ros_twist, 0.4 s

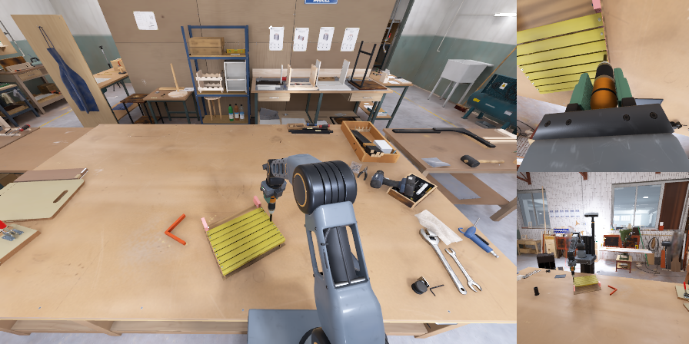R 594 116 995, 14 8 -99, 51 -86 0, 35. Base. Camera 24 167 1620, 76 1 -64, 1 -100 0

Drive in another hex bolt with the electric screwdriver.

twist: {linear: {x: 0.001, y: 0.000, z: 0.008}, angular: {x: 0.00, y: 0.00, z: 0.00}}
gripper: {position: 0.024}
cmd_vel: {linear: {x: 0.000, y: 0.000}, angular: {z: 0.000}}
